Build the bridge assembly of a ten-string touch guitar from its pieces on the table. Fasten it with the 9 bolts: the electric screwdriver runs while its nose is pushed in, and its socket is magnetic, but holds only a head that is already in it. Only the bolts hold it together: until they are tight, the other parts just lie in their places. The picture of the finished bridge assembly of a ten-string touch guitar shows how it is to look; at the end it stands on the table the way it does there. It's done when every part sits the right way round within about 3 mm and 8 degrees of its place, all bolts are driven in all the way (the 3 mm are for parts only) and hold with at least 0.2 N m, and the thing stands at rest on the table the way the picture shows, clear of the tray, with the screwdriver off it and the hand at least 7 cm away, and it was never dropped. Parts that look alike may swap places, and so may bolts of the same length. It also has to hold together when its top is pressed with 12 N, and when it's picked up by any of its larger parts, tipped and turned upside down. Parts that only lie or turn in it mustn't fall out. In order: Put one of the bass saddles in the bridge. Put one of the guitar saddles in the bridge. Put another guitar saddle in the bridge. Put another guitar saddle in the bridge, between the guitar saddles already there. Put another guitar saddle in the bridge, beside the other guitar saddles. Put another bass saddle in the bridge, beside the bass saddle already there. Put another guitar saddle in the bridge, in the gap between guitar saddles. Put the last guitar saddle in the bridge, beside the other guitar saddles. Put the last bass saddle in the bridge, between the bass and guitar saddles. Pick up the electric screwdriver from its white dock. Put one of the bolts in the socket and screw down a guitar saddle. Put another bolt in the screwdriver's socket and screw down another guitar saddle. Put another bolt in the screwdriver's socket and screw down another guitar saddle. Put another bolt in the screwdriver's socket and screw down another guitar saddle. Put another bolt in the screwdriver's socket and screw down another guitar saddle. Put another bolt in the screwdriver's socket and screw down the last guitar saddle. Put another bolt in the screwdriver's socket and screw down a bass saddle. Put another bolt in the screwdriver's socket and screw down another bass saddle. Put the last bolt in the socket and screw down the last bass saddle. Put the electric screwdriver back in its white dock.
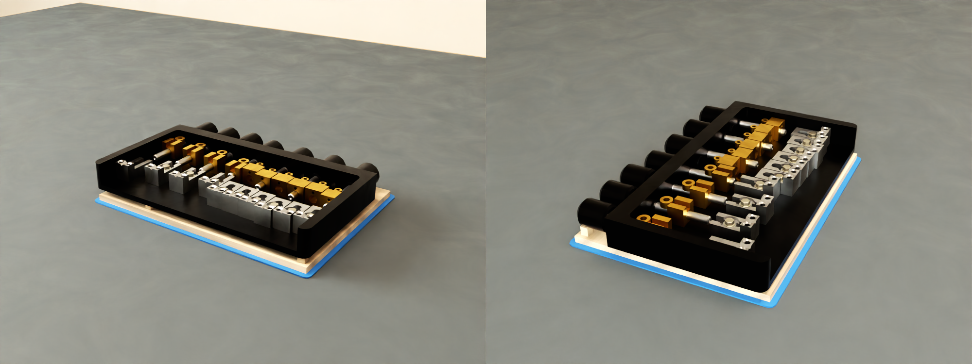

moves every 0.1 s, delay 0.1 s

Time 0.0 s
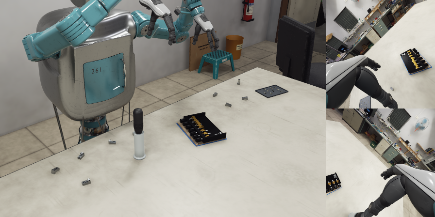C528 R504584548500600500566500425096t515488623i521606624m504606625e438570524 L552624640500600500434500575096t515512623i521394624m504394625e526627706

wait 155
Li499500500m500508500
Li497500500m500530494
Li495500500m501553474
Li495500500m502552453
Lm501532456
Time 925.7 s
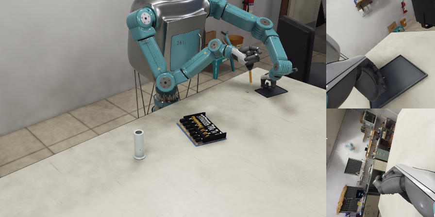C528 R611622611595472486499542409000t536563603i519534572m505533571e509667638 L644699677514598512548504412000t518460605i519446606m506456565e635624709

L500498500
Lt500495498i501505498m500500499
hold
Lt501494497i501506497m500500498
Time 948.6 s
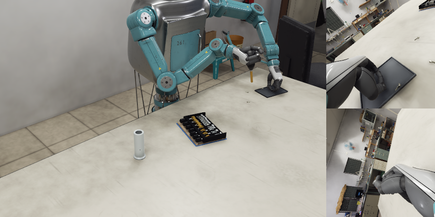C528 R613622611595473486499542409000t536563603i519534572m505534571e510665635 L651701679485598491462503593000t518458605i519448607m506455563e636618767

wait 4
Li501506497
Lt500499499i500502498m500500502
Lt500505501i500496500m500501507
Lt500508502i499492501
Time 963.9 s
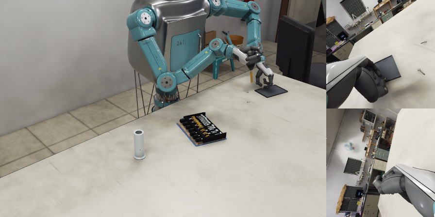C528 R613622611595473486499542409000t536563603i520534572m505533571e510666634 L641698686490598485430504572003t518466606i518440608m506456574e633617775

L500506500
L500506500
L500506500
L499505500
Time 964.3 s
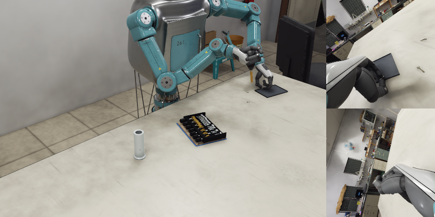C528 R613622611595473486499542409000t536563603i520534572m505533571e510666634 L641701687490598486430503571003t518466606i518440608m506456574e633619774

L499505501
Ri502510484
hold
Lt500497499i500502500m500500499
Lt501494497i501505498m500500497
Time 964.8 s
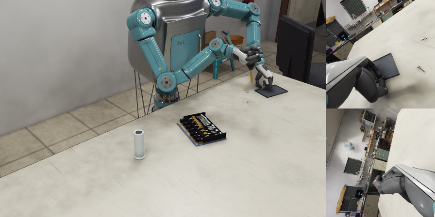C528 R613622611595473486499542409000t536563603i520534572m505533571e510666634 L641702686490598485430504571002t518466606i519441607m506456574e633619774

Lt501493497i501506498
Lm500500497
Lt500494498i500503500m500500497
L500503500m500500497
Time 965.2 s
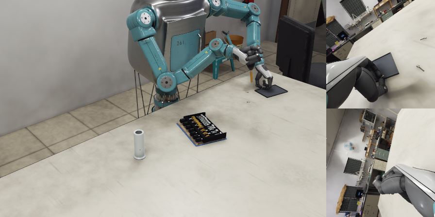C528 R613621611595473486499542409000t536563603i520534572m505533571e510666634 L640702687490598485430504571000t518463605i519445605m506456571e633619774

Li501504499m500500497
Lt501494497m500500497
Lm500500497
L500502500m500500497
L499500500m500500497
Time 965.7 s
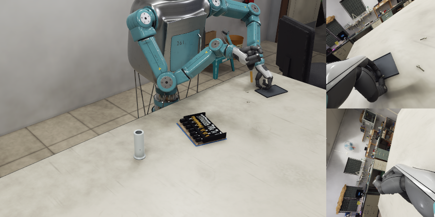C528 R613621611595473486499542409000t536563603i520534572m505533571e510666634 L641702687490598485430504571000t518463605i520445605m506456566e633619774

L499497500t501493497m500499498
L500494500i500505499m500499498
L500491500m500499499
L501489500t502493496i501506497
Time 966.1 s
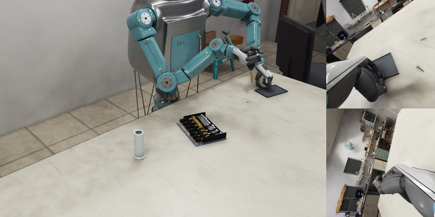C528 R613622611595473486499542409000t536563603i520534572m505533571e510666634 L640701687490598486430503571000t517462606i519444606m506455563e633618774

L501491500t501495498i501504499
hold
L500501500i500504499
Lt500494497i500504498
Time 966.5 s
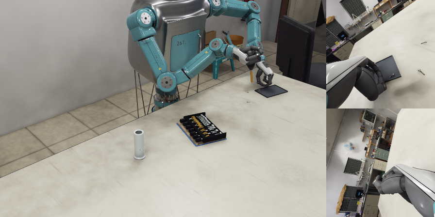C528 R613621611595473486499542409000t536563603i520534572m505533571e510666634 L641698687490598486430503571000t518459605i520448606m506455563e633617775

Lt500494497i500505498
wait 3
Lt501493497
L500498500t501495498i501503499m500500502
L500495500t500499499i500499500m500501505
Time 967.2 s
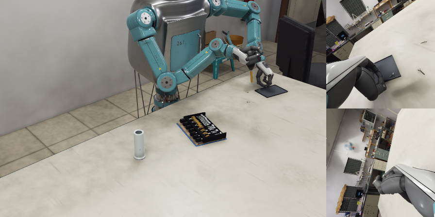C528 R613622611595473486499542409000t536563603i520534572m505533571e510666634 L641698687490598486430503571000t518459605i519448606m506455563e633617775

L506494498500503500500t500507501i499493501m500501509
L513495494500506500500t500508501i499492501m500500506
L521497491500509500500i499494501m500500504
L527499488500511500500m500500502
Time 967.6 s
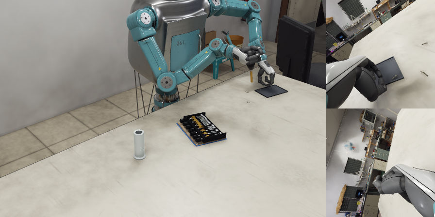C528 R613621611595473486499542409000t536563603i520534572m505533571e510666634 L642696686489598486432503573000t518461606i519445607m506456569e633616775

L526499489500511500500t500501500m500500502
L520499491500509500500m500500502
L512499494m500500502
hold
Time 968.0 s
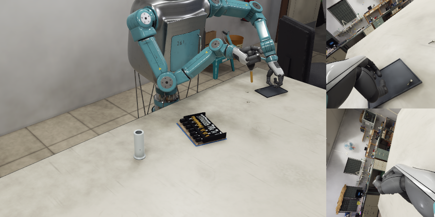C528 R613622611595473486499542409000t536563603i520534572m505533571e510666634 L653696681487598488445503584003t518466606i518440608m507456572e635616771

hold
hold
hold
hold
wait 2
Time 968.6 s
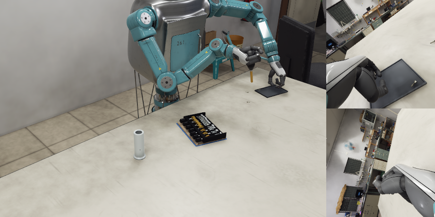C528 R613622611595473486499542409000t536563603i520534572m505533571e510666634 L654696681487598488446503584003t518466606i518440608m507456574e635616770

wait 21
Rm501511487
hold
hold
hold
hold
hold
Rm500511486
hold
hold
hold
hold
hold
hold
Rm500510486
hold
hold
hold
hold
hold
hold
hold
L493501500500496500500
Rm500510485 L482502499499488500500
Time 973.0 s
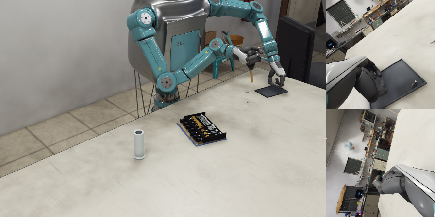C528 R613622611595473486499542409000t536563603i520534572m505534571e510666634 L654696681487598488445503584003t518466606i518440608m507456574e635616770

L482501498499487500500
L491499498
hold
hold
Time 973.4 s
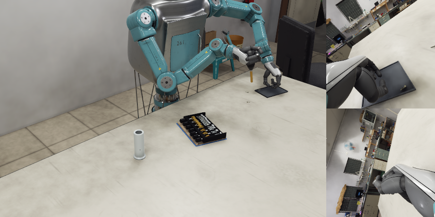C528 R613622611595473486499542409000t536563603i519534572m505533571e510666634 L649696680489598486435503576003t518466606i518440608m507456574e635618771

hold
hold
hold
Ri502510485
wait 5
Rm501511486
hold
hold
L498500500
L488501502499499498500
L477502505497498497500
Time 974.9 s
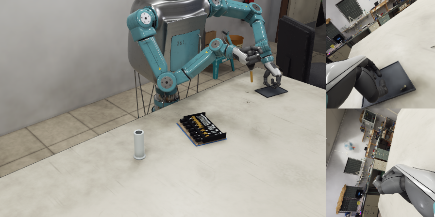C528 R613622611595473486499542409000t536563603i519534572m506533571e510666634 L649696680489598486435503576003t518466606i518440608m507456574e635618771

Rm500511486 L469505507496497497500
L469508506496497497500
L479508504
L491507501499500499500
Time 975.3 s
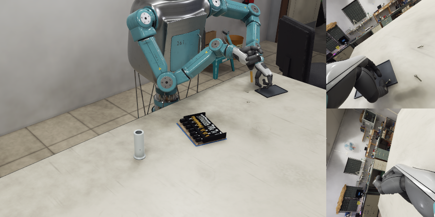C528 R613621611595473486499542409000t536563603i519534572m506533571e510666634 L637698682494598481433510573003t518466606i518440608m507456574e632621774

R500499500 L498507500
L500506500
L501506501
L501506501
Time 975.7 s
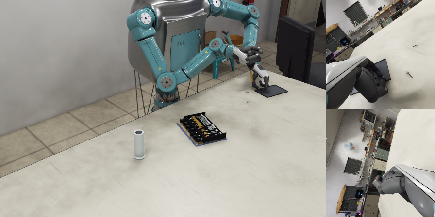C528 R613621611595473486499542409000t536563603i519534572m506534571e510665634 L635700682495598480433512573002t518465605i518440608m507456574e632623774

L501506501503500502500
L500505502505501504500t499500503i500502500
L499504502504501504500t500501502i500502499
L498504503503500503500t500499501i501504498m500500498
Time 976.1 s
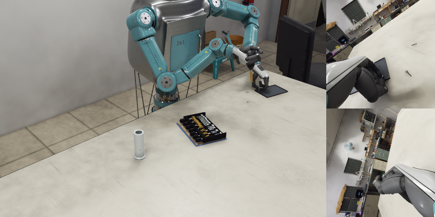C528 R613621611595472486499542409000t536563603i519534572m506534571e510666634 L635701683492598483433508574000t518464604i518441608m507456574e632622773

L499505503t500496500i501506497m500500497
L500505502t500497500m500500497
L500505501t500498501m500500497
Lt499505504i499498501m500500502
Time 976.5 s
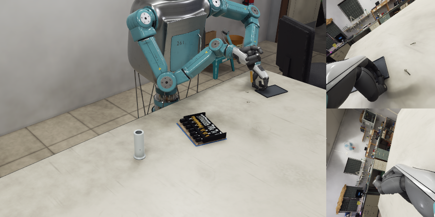C528 R613621611595473486499542409000t536563603i519534572m506534571e510666634 L634701683490598485433504574000t518460602i519443607m507456571e632622773

L500505502t499506506i499497502
Lt499506505i499499501m500500504
Ri502510484 Lt500503503i501503499m500500501
Lt500501502i501505498m500500498
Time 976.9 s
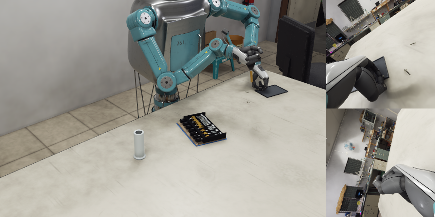C528 R613621611595472486499542409000t536563603i519534572m506534571e510665634 L634701683490598485433505574000t518459602i518442608m507456573e632622773

Lm500500497
Lt500500502i501505498m500500497
Lm500500497
Rm500511486 Lt499501503i500504499m500500497
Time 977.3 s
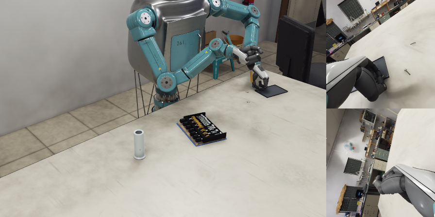C528 R613621611595473486499542409000t536563603i519534572m506533571e510666634 L634702683490598485433505574000t519459602i519444607m507456571e632622773

Lt500502503i500502499m500500497
L500504502
L500502502t500502503
L500499502m500500501
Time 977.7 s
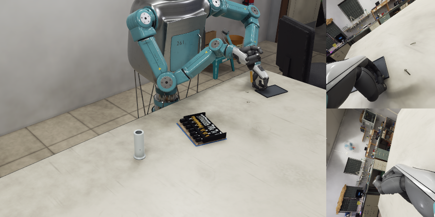C528 R613621611595473486499542409000t536563603i519534572m505533571e510666634 L634701683490598485433505574000t518459602i519444607m507456567e632622773

L500496501i500503499
L500493501t499501502
L500501500
Lt500498500i501502499
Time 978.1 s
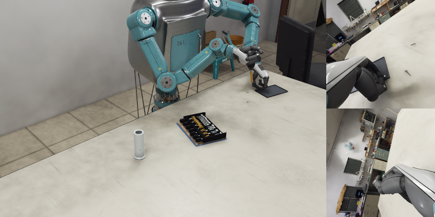C528 R613621611595473486499542409000t536563603i519534572m505533571e510666634 L634700684490598485433504574000t518461605i519446607m507456568e632621774

Lt500497499i500503499m500500499
Lt500498500i500501500
Li500501500
L501498500m500500501
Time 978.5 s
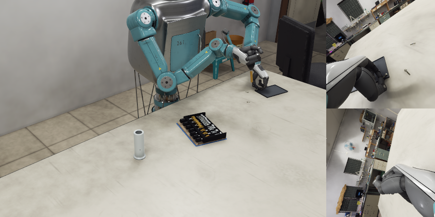C528 R613621611595473486499542409000t536563603i519534572m505533571e510666634 L634701684489598485433504574000t518460605i519448606m507456567e632622773

L501499500
L501497499t501500500i500498501m500500502
L504493498t500504501i499495501m499499503
L520490495500501500500t500506501i499493501m499499504
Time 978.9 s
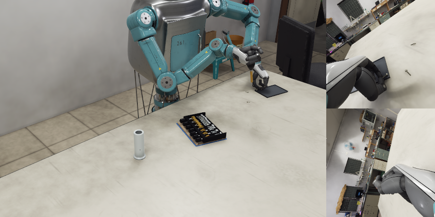C528 R613621611595473486499542409000t536563603i519534572m505533571e510666634 L634700683489598485433504574000t518460605i519448606m507456568e632621773

L535491492i499494501
L536493491500501500500m500500502
L527495493500501500500m500500502
L514497496500501500500
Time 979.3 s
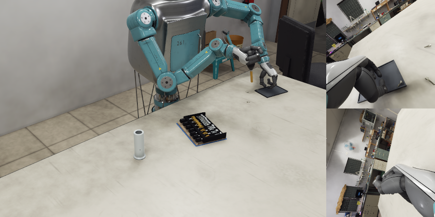C528 R613621611595473486499542409000t536563603i519534572m505533571e510666634 L646697681489598486434504575002t518465606i518441608m506455572e634619772

Lm500501501
Lm500501501
L500500501
hold
hold
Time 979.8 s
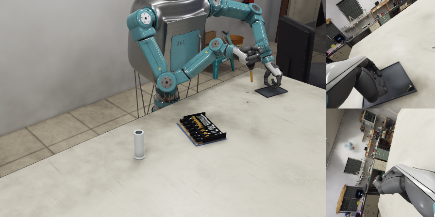C528 R613621611595473486499542409000t536563603i519534572m505533571e510666634 L649696680489598486434504575002t518466606i518440608m506457574e634619771

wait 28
Ri503510485
hold
hold
hold
hold
hold
hold
hold
Ri502510484
hold
hold
hold
hold
hold
hold
L499500499500501500500
L493500496500506500500
L487499493500511500500
L490499494500509500500
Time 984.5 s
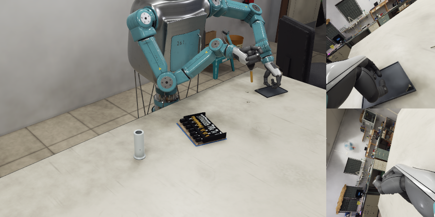C528 R613621611595473486499542409000t536563603i520534572m505534571e510666634 L648696679488598486437503578002t518466606i518440608m506457574e634619771

hold
L499500500
hold
hold
hold
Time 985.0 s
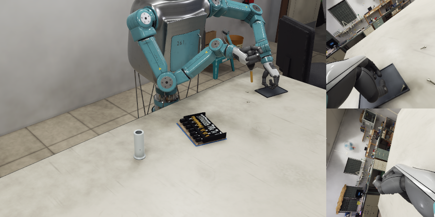C528 R613621611595473486499542409000t536563603i520534572m505534571e510666634 L645696678487598487443503582002t518466606i518440608m506457574e635619770

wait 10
Ri502510484 L497501501
L487502504499500499500
Rm501511486 L477503507497499497500
L470505508496499497500
L471507507496499497500
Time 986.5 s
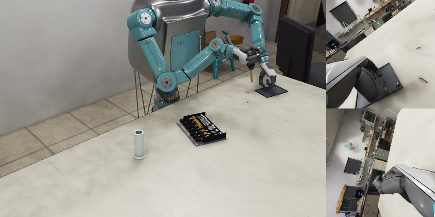C528 R613621611595473486499542409000t536563603i520534572m506534571e510666634 L641697679490598486443506582002t518466606i518440608m506457574e634620772

L481508504
L493507501
L500506500
L501506501
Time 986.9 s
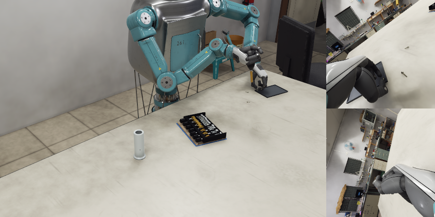C528 R613621611595473486499542409000t536563603i520534572m506534571e510666634 L633699681492598482442511581002t518466606i518440608m506457574e632622774

L501505500499500500500
L501505500500500501500t500501501
Rm500511486 L501505501503501502500
L500505502505501503500t500500502i500502500
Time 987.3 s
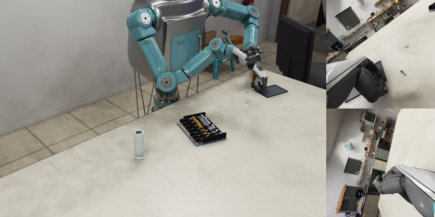C528 R613621611595472486499542409000t536563603i520534572m506534571e510665634 L633701681492598481442511581001t518465604i518440608m506457574e632623774

L499505503505501503500i500502499m500500499
L499504503504501502500t500498501i501505498m500500497
L499505503t500496499i501507496
L500505502t500497500i501506497m500500497
